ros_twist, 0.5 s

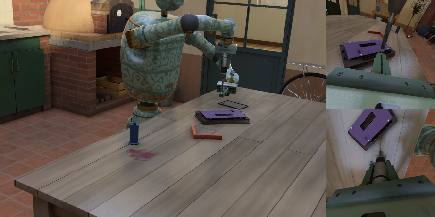R 458 46 260, 0 0 -100, -95 -31 0, 31. L 455 59 96, 15 -97 -21, -99 -15 0, 2. Base. Camera 1324 -1947 692, -50 81 -30, 84 54 5

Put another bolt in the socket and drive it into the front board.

right_twist: {linear: {x: 0.000, y: 0.000, z: -0.001}, angular: {x: 0.00, y: 0.00, z: 0.24}}
right_gripper: {position: 0.021}
left_twist: {linear: {x: 0.001, y: -0.003, z: 0.014}, angular: {x: 0.00, y: 0.00, z: 0.00}}
left_gripper: {position: 0.000}
cmd_vel: {linear: {x: 0.000, y: 0.000}, angular: {z: 0.000}}
